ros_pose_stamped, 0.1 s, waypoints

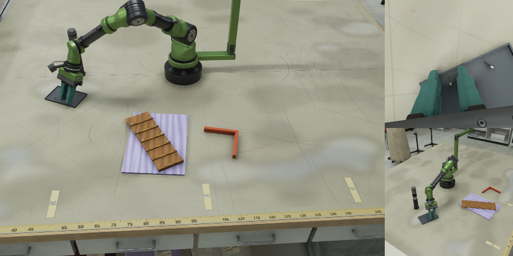R 186 -491 26, 34 -29 -89, -64 -77 0, 26. Camera 1506 -97 1079, -73 7 -68, 8 100 2
pose: {position: {x: 0.1860, y: -0.4910, z: 0.0261}, orientation: {x: 0.915, y: -0.331, z: 0.216, w: 0.078}}
gripper: {position: 0.0261}

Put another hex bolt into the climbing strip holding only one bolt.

pose: {position: {x: 0.1824, y: -0.4861, z: 0.0351}, orientation: {x: 0.846, y: -0.303, z: 0.415, w: 0.143}}
